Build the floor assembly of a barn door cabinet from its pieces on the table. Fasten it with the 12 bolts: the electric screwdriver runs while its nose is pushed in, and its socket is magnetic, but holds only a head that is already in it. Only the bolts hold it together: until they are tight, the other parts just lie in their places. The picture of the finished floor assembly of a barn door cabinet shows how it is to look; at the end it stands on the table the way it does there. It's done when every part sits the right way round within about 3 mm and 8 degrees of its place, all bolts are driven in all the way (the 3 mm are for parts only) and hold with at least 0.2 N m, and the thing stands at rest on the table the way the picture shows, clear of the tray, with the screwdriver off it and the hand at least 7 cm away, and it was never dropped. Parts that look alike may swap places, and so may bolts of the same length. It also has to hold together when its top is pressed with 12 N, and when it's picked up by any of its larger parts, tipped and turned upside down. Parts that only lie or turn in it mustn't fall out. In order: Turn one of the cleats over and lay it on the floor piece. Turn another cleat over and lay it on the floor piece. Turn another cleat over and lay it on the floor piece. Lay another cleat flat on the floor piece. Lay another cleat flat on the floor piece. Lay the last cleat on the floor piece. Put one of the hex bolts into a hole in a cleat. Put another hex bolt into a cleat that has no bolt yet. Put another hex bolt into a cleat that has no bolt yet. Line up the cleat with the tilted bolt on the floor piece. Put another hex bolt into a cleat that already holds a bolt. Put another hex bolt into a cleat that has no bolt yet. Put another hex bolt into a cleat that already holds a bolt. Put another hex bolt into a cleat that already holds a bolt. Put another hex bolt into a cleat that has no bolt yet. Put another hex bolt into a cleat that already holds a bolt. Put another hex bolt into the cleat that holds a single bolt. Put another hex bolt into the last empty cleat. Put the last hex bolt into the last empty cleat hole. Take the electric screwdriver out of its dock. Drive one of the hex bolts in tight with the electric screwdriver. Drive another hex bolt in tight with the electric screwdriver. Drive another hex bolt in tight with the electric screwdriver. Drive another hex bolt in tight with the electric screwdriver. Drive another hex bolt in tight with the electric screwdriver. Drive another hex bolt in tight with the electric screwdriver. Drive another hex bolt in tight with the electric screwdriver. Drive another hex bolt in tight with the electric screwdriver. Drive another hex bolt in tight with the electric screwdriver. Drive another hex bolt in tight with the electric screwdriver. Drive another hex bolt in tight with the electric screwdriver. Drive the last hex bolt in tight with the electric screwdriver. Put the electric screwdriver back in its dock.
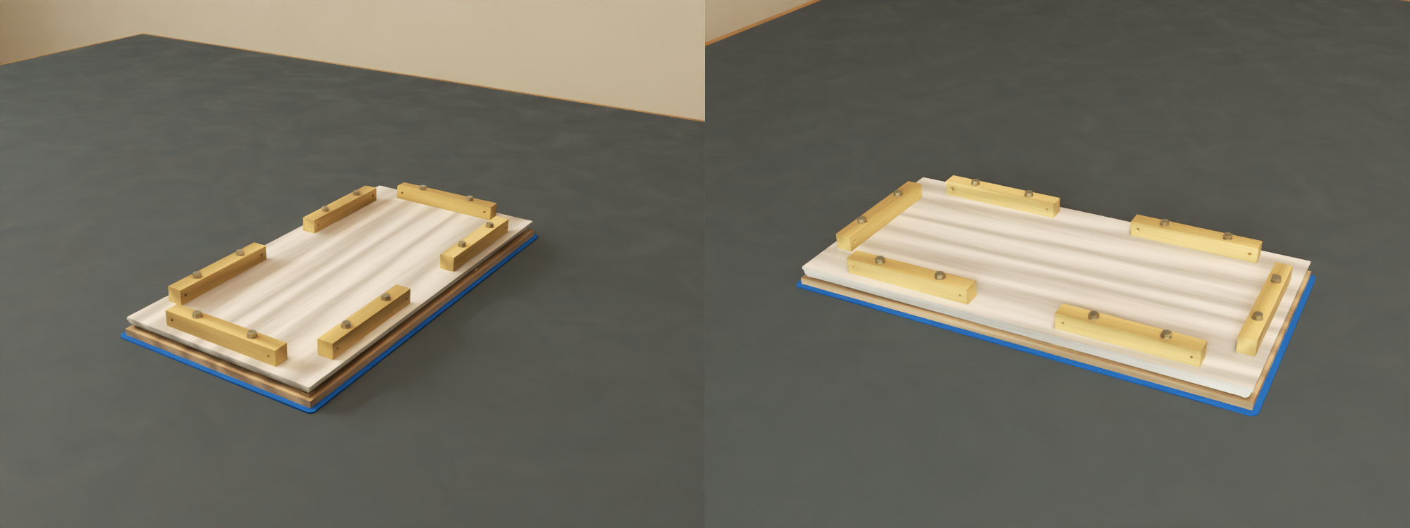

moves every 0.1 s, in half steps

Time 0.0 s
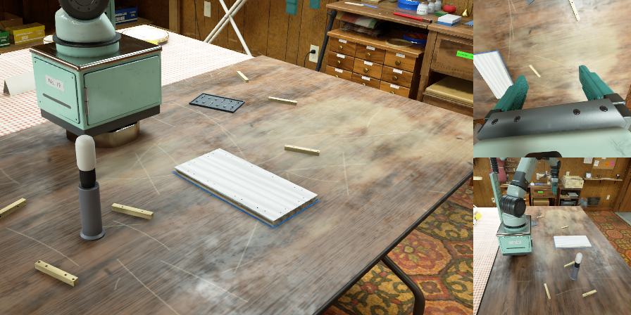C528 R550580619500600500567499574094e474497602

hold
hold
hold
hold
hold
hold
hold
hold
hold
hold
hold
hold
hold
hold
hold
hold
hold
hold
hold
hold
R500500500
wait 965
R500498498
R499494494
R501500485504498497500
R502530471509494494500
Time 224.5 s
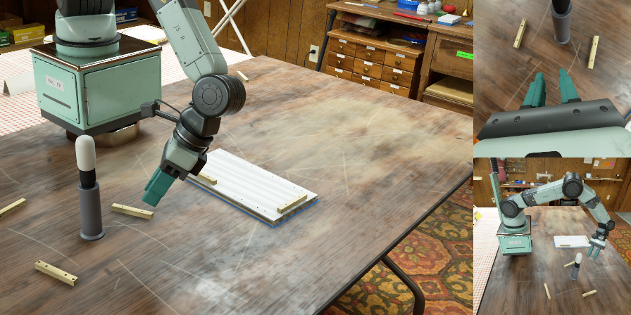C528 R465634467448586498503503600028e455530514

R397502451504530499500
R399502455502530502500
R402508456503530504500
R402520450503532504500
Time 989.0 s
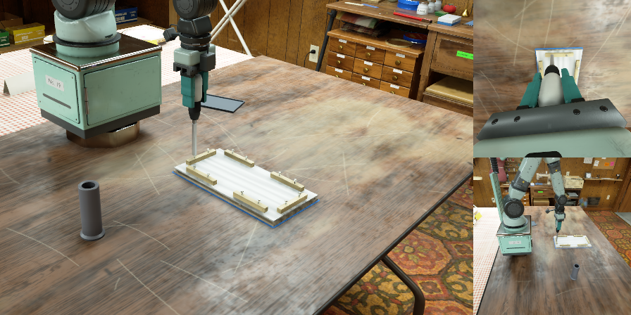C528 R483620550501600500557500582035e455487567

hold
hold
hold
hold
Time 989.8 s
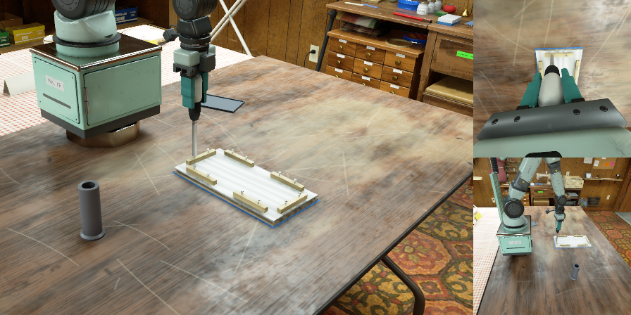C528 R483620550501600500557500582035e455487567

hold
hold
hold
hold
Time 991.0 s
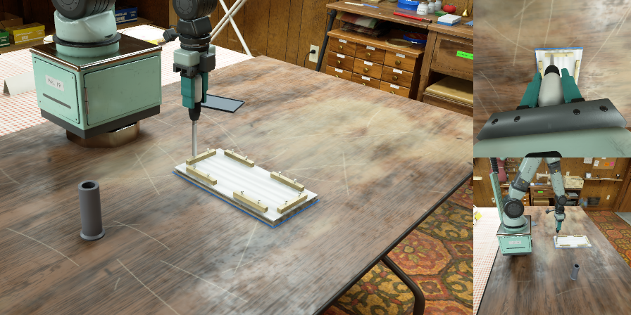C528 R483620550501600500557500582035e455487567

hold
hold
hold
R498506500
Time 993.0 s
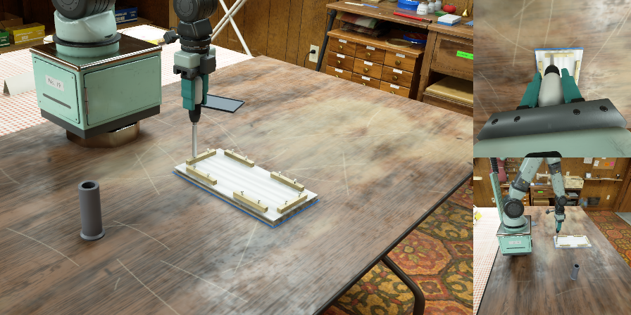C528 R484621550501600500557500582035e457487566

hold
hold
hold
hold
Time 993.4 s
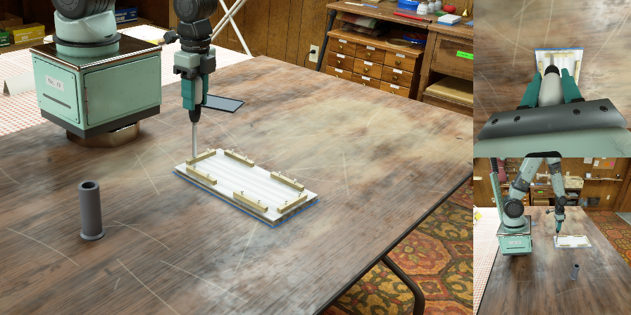C528 R484621550501600500557500582035e457488566

hold
hold
hold
hold
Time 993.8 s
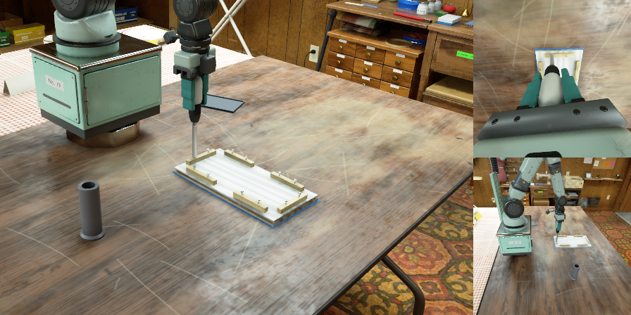C528 R484622550501600500557500582035e457488566

R498508502
R498510502
hold
hold
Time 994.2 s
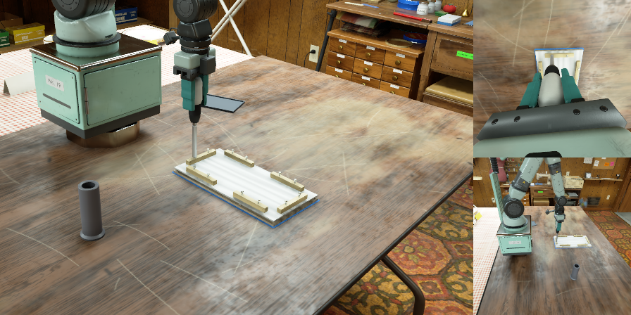C528 R484622550501600500557500582035e457488567

hold
R498508500
hold
hold
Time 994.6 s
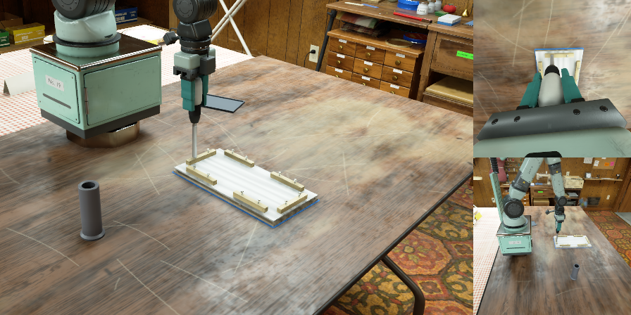C528 R484622550501600500557500582035e457488566

hold
R498508502
hold
hold
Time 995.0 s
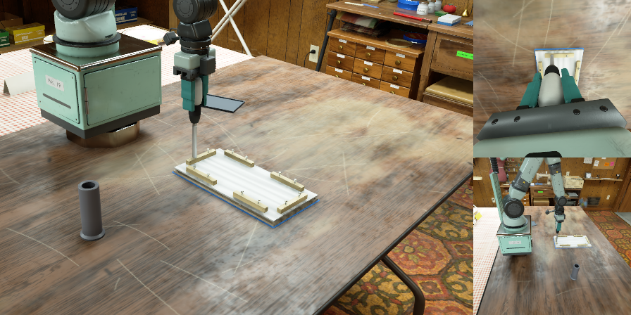C528 R484622550501600499557500582035e457488567

hold
hold
hold
hold
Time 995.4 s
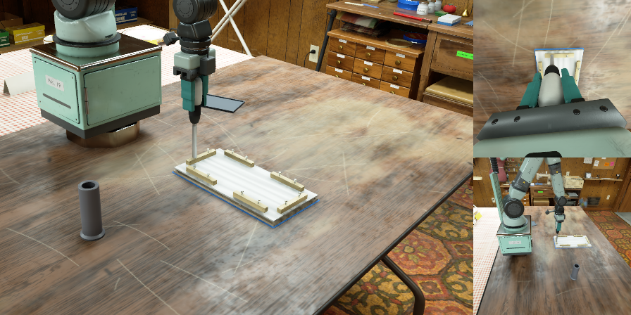C528 R484622550501600499557500582035e457488566

R498508500
hold
hold
hold
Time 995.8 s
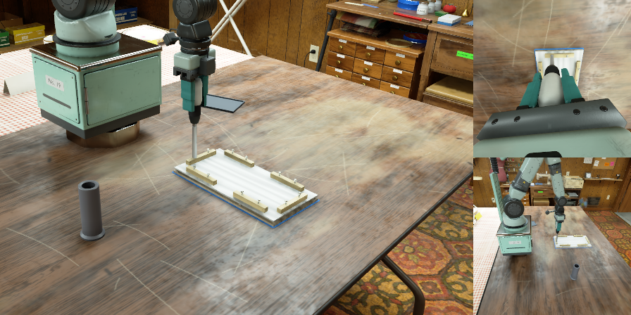C528 R484622550501600500557500582035e457488566

hold
hold
hold
R500508500
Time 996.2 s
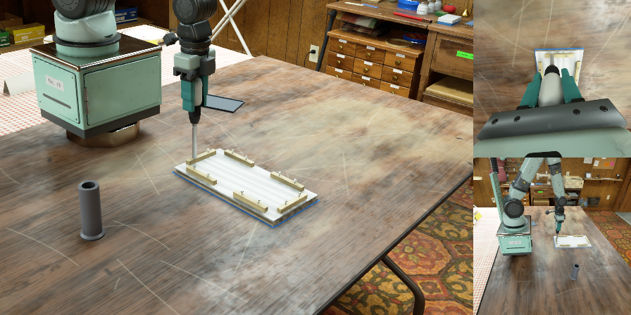C528 R484623550501600500557500582035e457488566

hold
R500508500
hold
R498508500
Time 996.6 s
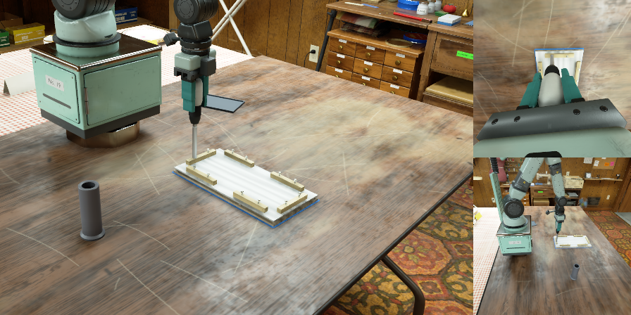C528 R484623550500600500557500582035e458488566

hold
hold
hold
hold
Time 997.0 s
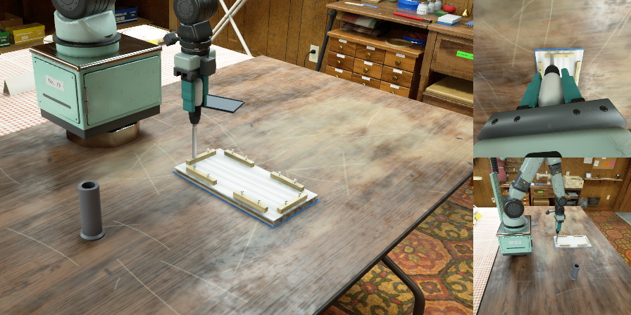C528 R484623550500600500557500582035e458488566

hold
hold
hold
hold
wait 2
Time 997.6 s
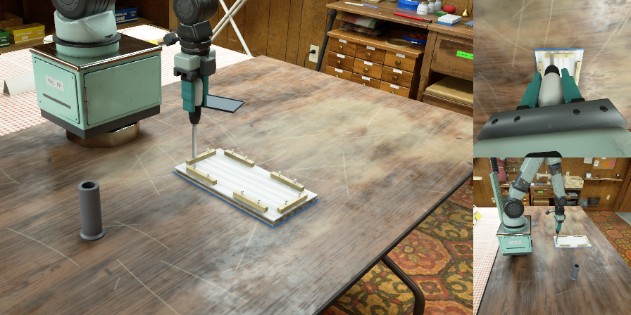C528 R484623550500600500557500582035e458488566

hold
hold
hold
hold
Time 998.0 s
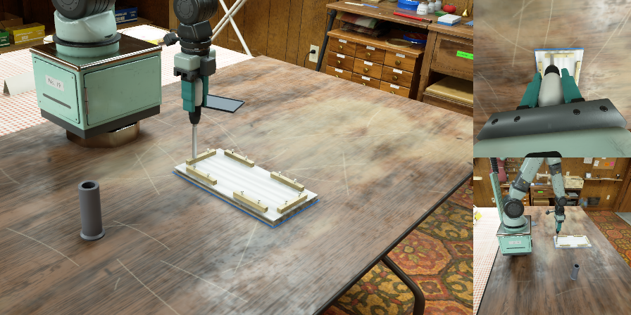C528 R484623550500600500557500582035e458488566

hold
hold
hold
hold
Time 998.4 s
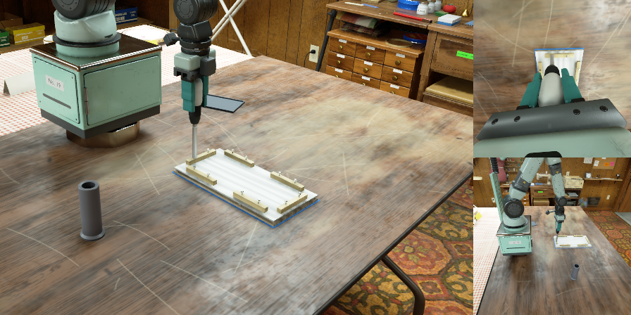C528 R484623550500600500557500582035e458488566

hold
hold
hold
hold
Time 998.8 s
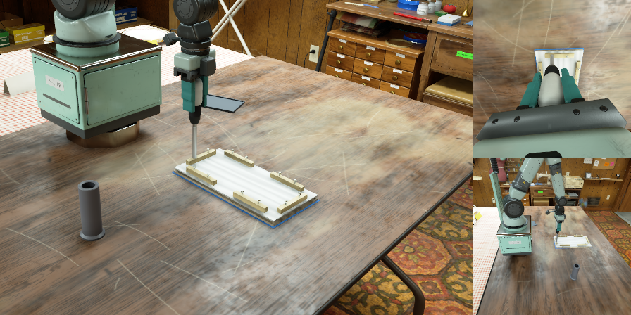C528 R484623550500600500557500582035e458488566

hold
hold
hold
hold
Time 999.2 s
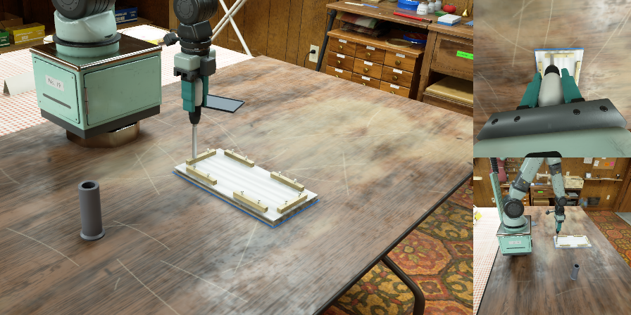C528 R484623550500600500557500582035e458488566

hold
hold
hold
hold
hold
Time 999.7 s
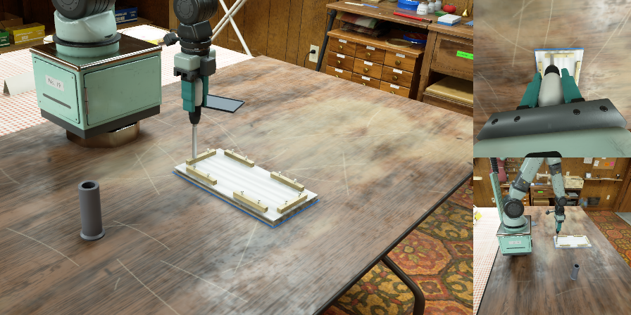C528 R484623550500600500557500582035e458488566

hold
hold
hold
hold
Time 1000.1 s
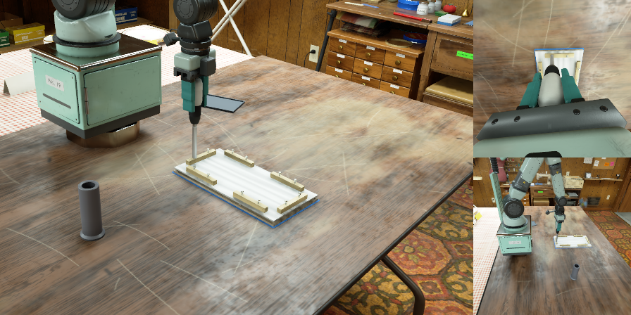C528 R484623550500600500557500582035e458488566

hold
hold
hold
hold
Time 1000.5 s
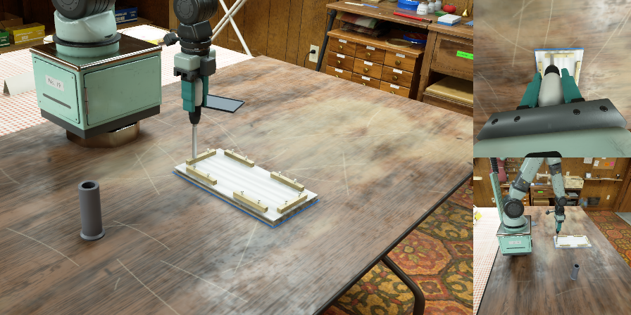C528 R484623550500600500557500582035e458488566

hold
hold
hold
hold
hold
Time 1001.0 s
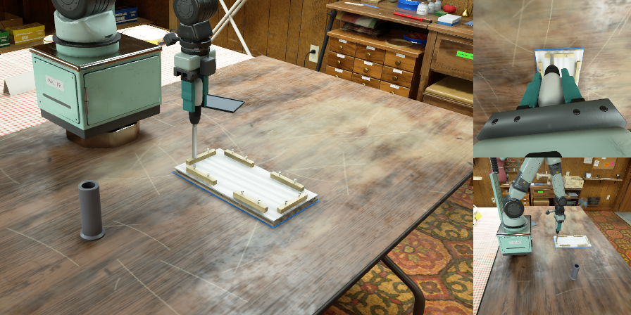C528 R484623550500600500557500582035e458488566

hold
hold
hold
hold
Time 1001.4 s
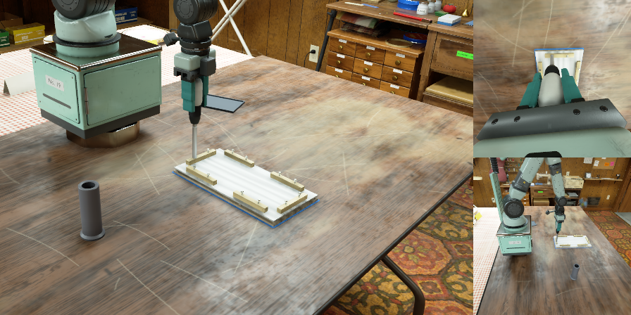C528 R484623550500600500557500582035e458488566

hold
hold
hold
hold
hold
